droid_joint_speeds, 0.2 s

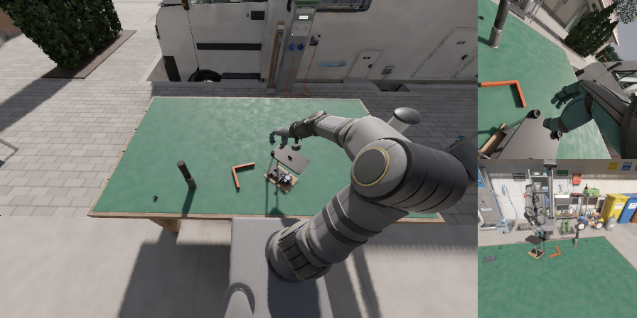R joints 59 14 49 117 37 38 -85, 465 2 255, 2 2 -100, 71 70 3, 29, tips 12 19 105, 20 60 105, 6 60 105. Torso joints 584. Base. Head 1 55. Camera 12 160 785, 58 1 -82, 2 -100 0

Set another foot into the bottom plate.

[0.00, -0.02, 0.00, -0.02, 0.00, 0.03, 0.02, 0.64, 0.000, 0.000, 0.000, 0.000, 0.000, 0.000, 0.000, 0.000, 0.000, 0.000, 0.000, 0.000, 0.00, 0.00, 0.00]
